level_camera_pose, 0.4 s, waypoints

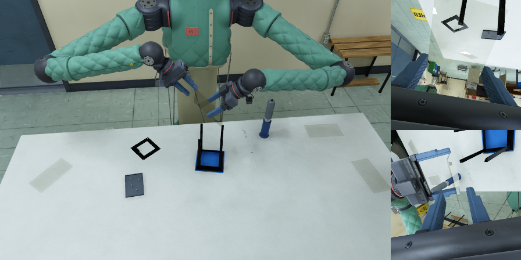R -23 745 944, 67 74 -6, -74 67 7, 35. L 58 820 927, -74 67 6, -9 -1 -100, 85. Base. Camera 1114, 0 72 70, 100 1 0
R494686486567574494426567507035 L515705482426567506491499400085 B500500500

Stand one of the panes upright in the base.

R503695485566574493426567507014 L515705482426567506492499400072
